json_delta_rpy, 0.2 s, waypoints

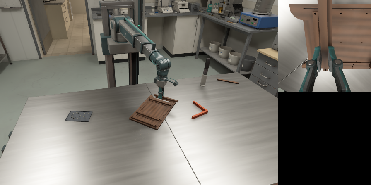R 665 145 85, 0 1 -100, 76 -65 -1, 11. Base. Camera 1616 -243 773, -81 20 -55, 24 97 0

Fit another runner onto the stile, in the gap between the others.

{"arm": {"position": {"x": -3.8, "y": -53.4, "z": -20.8}, "rotation": {"roll": -0.5, "pitch": 0.1, "yaw": -2.0}, "grip": 0.00}, "base": {"forward": 0.0, "left": 0.3, "turn_left": 0.0}}
